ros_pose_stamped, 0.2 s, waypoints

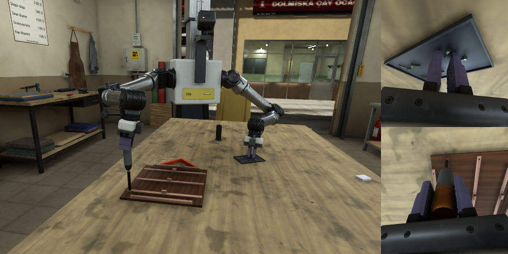R 597 -436 961, -6 -18 -98, -96 28 1, 30. L 382 232 780, 21 -18 -96, 66 75 1, 12. Base. Camera 1402 -413 1235, -93 26 -25, 26 96 2
right_pose: {position: {x: 0.5965, y: -0.4359, z: 0.9613}, orientation: {x: 0.598, y: -0.795, z: 0.054, w: 0.081}}
right_gripper: {position: 0.0300}
left_pose: {position: {x: 0.3822, y: 0.2315, z: 0.7798}, orientation: {x: 0.353, y: 0.925, z: -0.047, w: 0.132}}
left_gripper: {position: 0.0124}
base: {forward: 0.0000, left: 0.0000, turn_left: 0.000}

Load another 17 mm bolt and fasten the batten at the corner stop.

right_pose: {position: {x: 0.5958, y: -0.4361, z: 0.9569}, orientation: {x: 0.597, y: -0.796, z: 0.057, w: 0.081}}
right_gripper: {position: 0.0002}
left_pose: {position: {x: 0.3817, y: 0.2322, z: 0.7789}, orientation: {x: 0.351, y: 0.926, z: -0.046, w: 0.132}}
left_gripper: {position: 0.0003}
base: {forward: 0.0000, left: 0.0001, turn_left: -0.001}
